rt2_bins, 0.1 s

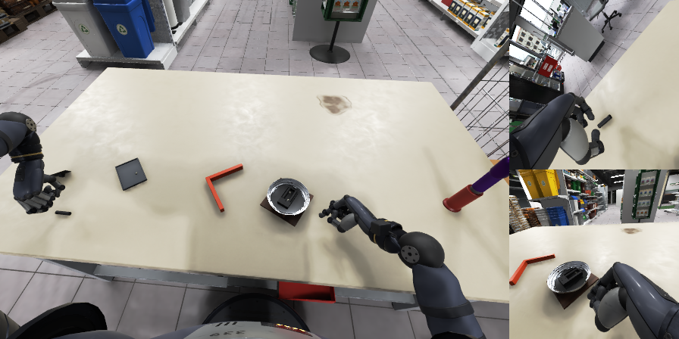R 393 -168 811, 11 68 -73, 99 -7 8, 0, tips 21 44 80, 17 47 124, 6 43 74, -10 40 66, -22 39 59. L 388 600 804, -1 -24 -97, 100 -4 0, 9, tips 17 -29 106, 18 -64 108, 6 -43 74, -10 -40 66, -21 -39 59. Base. Camera 124 5 1358, 60 4 -80, 7 -100 0

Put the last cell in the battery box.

0 128 128 128 128 128 128 255 128 128 128 128 128 128 128 128 128 128 128 128 128 128 128 125 127 121 128 128 128 230 128 128 128 128 128 128 128 128 128 128 128 128 128 128 128 128 128 128
